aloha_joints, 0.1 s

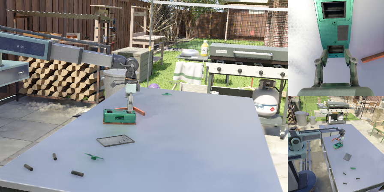R joints -18 82 131 131 0 -83 -1, 729 217 80, 0 0 -100, -32 95 0, 49. Torso joints 675. Base. Camera 1148 -1490 555, -19 95 -23, 98 21 5
[-0.308, 1.436, 0.131, 0.131, -0.008, -1.452, -0.017, 0.51, 0.675, 0.000, 0.000, 0.000]

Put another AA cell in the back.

[-0.297, 1.461, 0.127, 0.127, -0.008, -1.477, -0.038, 0.58, 0.675, 0.000, 0.000, 0.000]
